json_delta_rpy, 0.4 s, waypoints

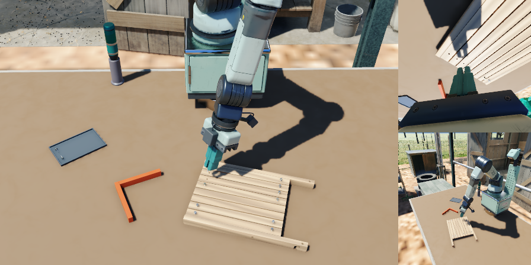R 407 -54 76, 18 -23 -96, 80 59 1, 4. Camera 1209 -91 915, -74 0 -67, 1 100 0

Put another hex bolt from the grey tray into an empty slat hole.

{"arm": {"position": {"x": 1.1, "y": -2.1, "z": -21.9}, "grip": 0.00}}
